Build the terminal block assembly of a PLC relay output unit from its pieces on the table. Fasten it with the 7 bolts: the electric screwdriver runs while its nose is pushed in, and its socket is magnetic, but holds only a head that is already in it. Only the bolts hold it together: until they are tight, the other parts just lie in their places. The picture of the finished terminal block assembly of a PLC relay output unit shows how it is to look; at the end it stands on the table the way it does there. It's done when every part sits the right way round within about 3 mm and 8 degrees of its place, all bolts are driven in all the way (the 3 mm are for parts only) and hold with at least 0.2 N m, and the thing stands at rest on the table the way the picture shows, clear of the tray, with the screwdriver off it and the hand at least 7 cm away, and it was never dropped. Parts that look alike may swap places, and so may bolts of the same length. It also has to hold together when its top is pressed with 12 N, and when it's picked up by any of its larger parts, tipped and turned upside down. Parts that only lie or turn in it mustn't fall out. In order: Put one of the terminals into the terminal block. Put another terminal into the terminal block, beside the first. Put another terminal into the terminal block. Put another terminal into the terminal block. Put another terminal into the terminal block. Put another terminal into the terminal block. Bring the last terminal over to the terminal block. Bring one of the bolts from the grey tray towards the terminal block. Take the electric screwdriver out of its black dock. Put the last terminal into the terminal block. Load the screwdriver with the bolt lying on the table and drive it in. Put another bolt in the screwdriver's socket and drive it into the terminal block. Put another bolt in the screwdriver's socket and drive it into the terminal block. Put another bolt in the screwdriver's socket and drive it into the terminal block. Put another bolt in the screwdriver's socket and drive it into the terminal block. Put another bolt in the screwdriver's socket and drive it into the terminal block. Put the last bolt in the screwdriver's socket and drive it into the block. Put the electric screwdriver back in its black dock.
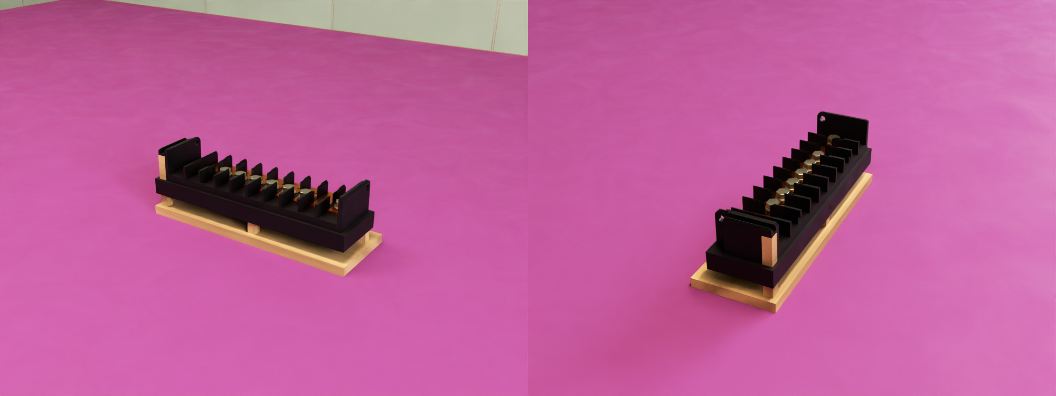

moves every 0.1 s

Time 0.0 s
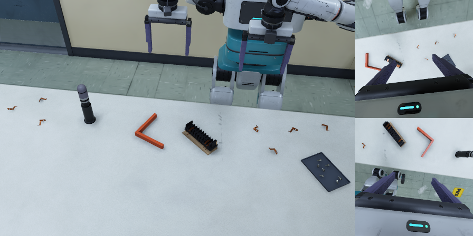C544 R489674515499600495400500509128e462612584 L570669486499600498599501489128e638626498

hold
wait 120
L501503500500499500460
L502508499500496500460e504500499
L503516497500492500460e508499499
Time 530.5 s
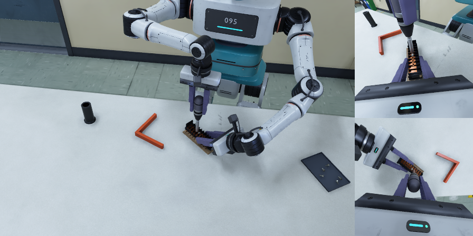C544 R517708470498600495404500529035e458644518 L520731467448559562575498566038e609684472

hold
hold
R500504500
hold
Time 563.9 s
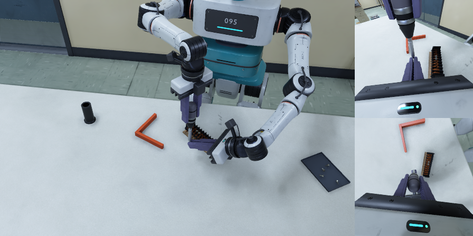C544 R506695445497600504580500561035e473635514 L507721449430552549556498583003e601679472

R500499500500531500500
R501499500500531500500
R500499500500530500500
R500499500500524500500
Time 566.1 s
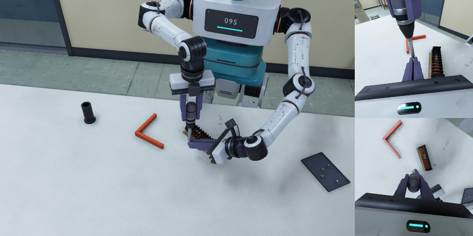C544 R505695446499600505597500522035e473635513 L507720449430552549556498583003e601679472

hold
hold
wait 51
L500501500500500500540
L500501500500500500540
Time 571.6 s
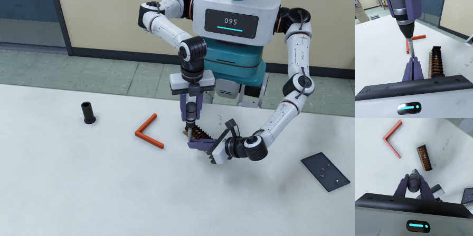C544 R505695446499600505597500522035e473635513 L507720449430552549556498583002e601679472

L500500501500500500540
L500500501500500500540
L500500500500500500540
L500500499500500500532
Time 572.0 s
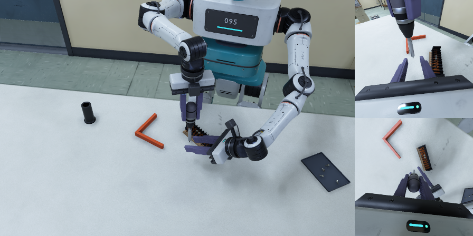C544 R505695446499600505597500522035e473635513 L507721449430552549556497583052e601680472

hold
hold
hold
L504501498
L508502496
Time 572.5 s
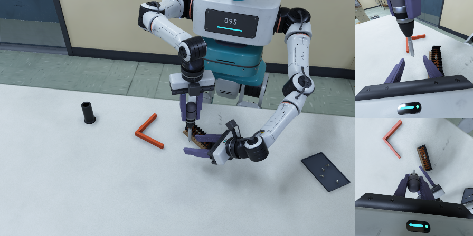C544 R505695446499600505597500522035e473635513 L507721448430552549556498583064e600679472

R501500502 L513501497499502499500
R502500504 L518499502498505498500
R506500510 L523497511497509498500
R511501517 L525499520497512497500
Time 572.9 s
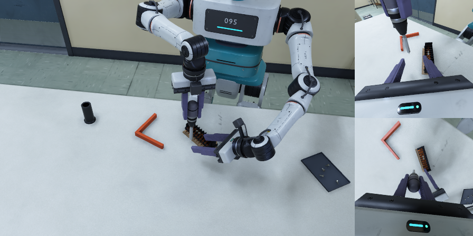C544 R507696449499600505597500522035e471634514 L517721451436555554564499577064e605678471

R517501524 L522503527498513497500
R520502528 L516508529498512497500
R519505527 L508515526499509498500
R515507522e494497504 L501519521500505499500
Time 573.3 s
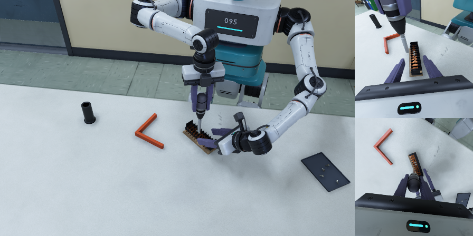C544 R515698460499600505597500523035e466633517 L522726463447559561575498567064e611680471

R510509514 L496518515
R505509509 L495514509
R502509504 L495509506
R501507501 L496505504
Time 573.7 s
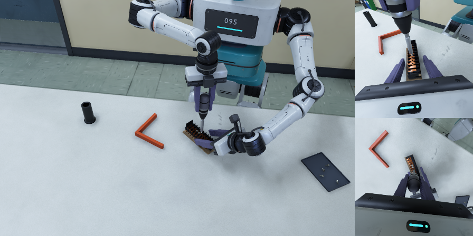C544 R517702464499600505597500522035e465634517 L520731467448559562575498566064e610683472

R500505500
R500503500
R500502500
hold
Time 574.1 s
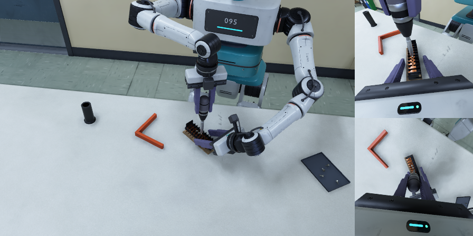C544 R517704464499600505597500523035e465635517 L520731467448559562575498566064e610684472

R501499500
L500500500500500500460
L500500500500500500460
R500499500 L500500500500500500460
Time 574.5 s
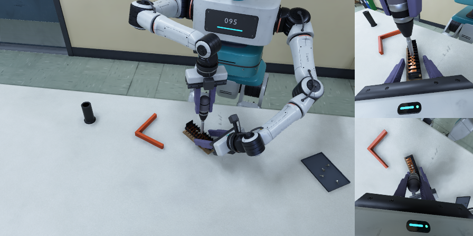C544 R518704464499600505597500522035e465635517 L520731467448559562575498566064e610684472

hold
L500500501500500500460
L500500501500500500490
L500500501500501500490
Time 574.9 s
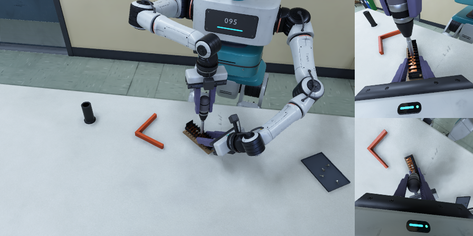C544 R518704464499600505597500523035e465635517 L520731467448559562575498566038e610684472

L500500501500501500490
hold
hold
hold
L500500500
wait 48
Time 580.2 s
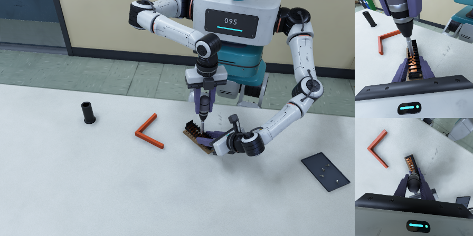C544 R518704464499600505597500523035e465635517 L520731467448559562576498565038e610684472

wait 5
R499501501
R499502502
R499502501
R499501500
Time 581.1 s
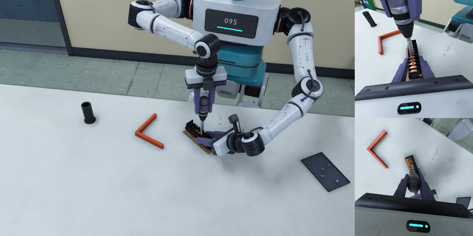C544 R517705464499600505597500523035e464635517 L520731467448559562576498565038e610684472

R499501500
R500501500
hold
R500501499
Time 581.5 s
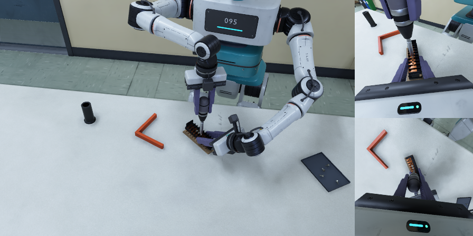C544 R517705464499600505597500522035e464635517 L520731467448559562576498565038e610684472

R500502499
R500502500
R501503500
hold
